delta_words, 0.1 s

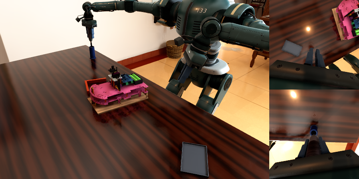R -328 461 1551, 0 100 -1, -80 1 60, 31. L 181 376 711, -34 94 1, 3 0 100, 9. Base. Camera 634, 0 51 86, 100 0 0

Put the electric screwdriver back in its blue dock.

R down 27 near 1 tipaway 0 close 31 L right 0 open 1
